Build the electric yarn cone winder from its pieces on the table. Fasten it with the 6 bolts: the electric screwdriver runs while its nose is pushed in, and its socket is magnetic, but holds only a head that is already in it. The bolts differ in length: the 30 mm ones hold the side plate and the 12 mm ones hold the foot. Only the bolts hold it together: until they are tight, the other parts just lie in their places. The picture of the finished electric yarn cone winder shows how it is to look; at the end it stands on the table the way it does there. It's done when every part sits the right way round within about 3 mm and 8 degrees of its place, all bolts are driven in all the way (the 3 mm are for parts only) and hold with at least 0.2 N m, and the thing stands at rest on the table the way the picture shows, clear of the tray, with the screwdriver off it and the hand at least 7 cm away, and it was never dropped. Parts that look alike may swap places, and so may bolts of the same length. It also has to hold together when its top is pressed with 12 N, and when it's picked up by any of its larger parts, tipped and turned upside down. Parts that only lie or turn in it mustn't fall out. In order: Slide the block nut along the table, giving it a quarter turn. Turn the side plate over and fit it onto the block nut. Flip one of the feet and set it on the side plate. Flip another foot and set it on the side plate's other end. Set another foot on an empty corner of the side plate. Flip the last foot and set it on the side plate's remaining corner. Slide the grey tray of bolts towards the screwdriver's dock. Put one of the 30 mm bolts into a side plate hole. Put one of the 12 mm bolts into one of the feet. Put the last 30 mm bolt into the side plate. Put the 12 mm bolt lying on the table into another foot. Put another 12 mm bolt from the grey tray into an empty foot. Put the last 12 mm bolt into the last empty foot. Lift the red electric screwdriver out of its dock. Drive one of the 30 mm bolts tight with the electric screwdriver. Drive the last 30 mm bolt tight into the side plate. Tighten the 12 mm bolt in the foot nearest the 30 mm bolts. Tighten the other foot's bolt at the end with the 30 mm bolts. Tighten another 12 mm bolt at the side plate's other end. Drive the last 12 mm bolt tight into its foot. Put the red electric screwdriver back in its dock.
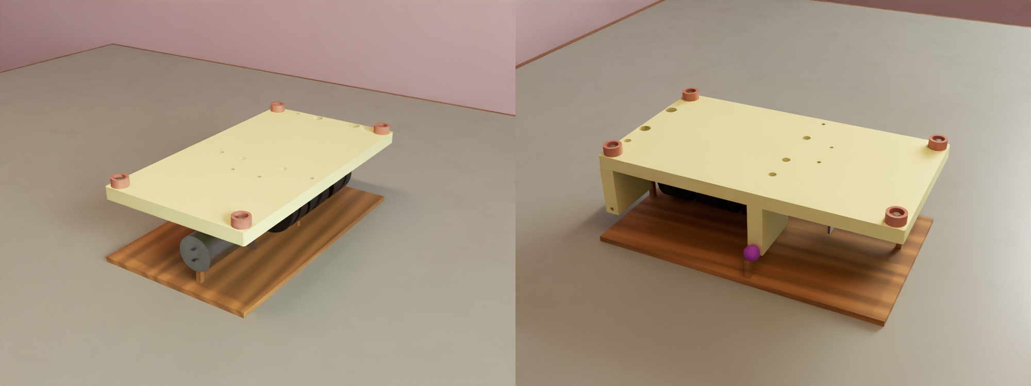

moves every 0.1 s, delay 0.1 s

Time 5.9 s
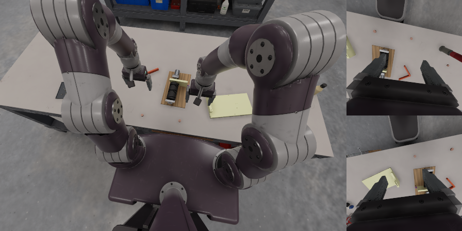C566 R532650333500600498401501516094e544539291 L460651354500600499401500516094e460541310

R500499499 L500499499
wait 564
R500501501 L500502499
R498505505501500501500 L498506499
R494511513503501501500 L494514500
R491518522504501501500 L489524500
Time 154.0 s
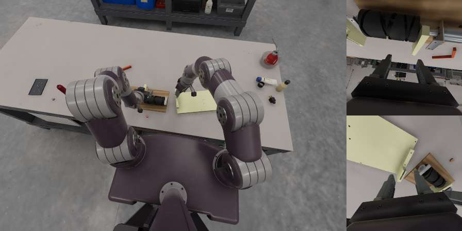C566 R513703379482598511421492439045e536595327 L460703383521563575404500527062e451598322

R490501511510535498495 L548484480519513479495
R491504510509529500500 L542484475517511478500e499530506
R493510508508522501500 L537487471516509477496
R496515506505514501500 L528489472515506477500e500539502
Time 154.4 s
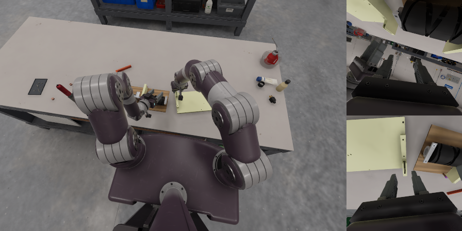C566 R509704384494596529402500480040e529594325 L479695375548532582412518544053e451606324

R498519504503507501500 L519491474514504478500
R500520501 L510496479510502483500
R500514501 L504497487507500489500
R501509500 L502499492
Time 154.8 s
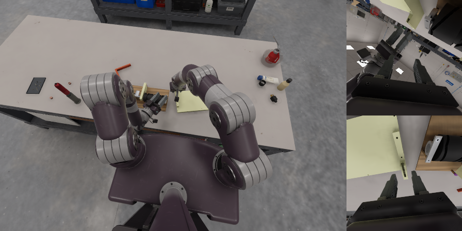C566 R508708386497594533400500490040e527600324 L486690366557505582421533552053e452618323

L501499496502500498503
hold
hold
L501499500500500500496
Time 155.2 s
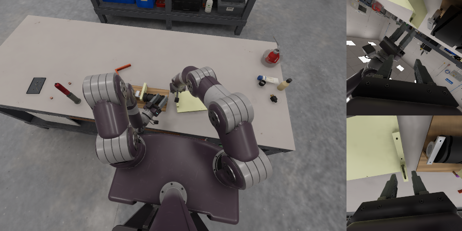C566 R508710386497594533401500490040e527602325 L486690364557501582422535553056e452621323

hold
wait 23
R501500499
R500504500
R500509502
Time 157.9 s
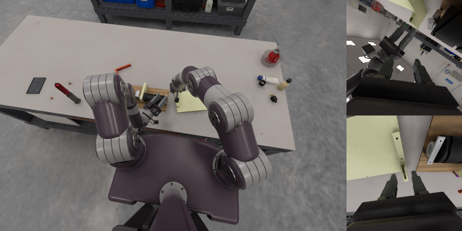C566 R508710386497594533401500490040e527603325 L486690365557501582423535553052e452621323

R500514504 L500499499
R500517506
R500518505
R500517505
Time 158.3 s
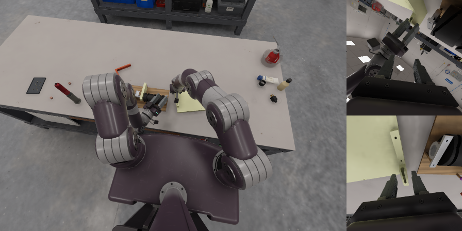C566 R508717388497594533401500490040e526611326 L486690365556501583422535553052e452621323

R500514504
R500510503
R501505501
hold
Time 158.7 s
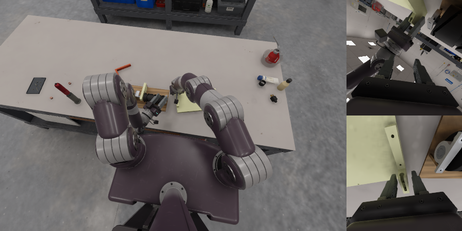C566 R507723390497595533401500490040e526617326 L486690365556501583422535553052e452621323

hold
R500499499
R500499499500500500460
hold
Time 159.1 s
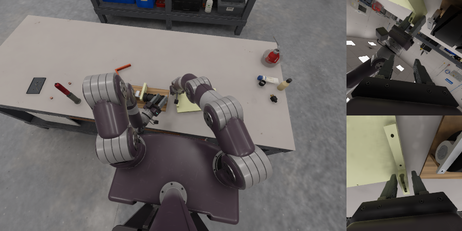C566 R507723390497594533401500490040e527618327 L486690365557501582423535553052e452621323

hold
hold
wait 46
R501498500
R502493502500501502500
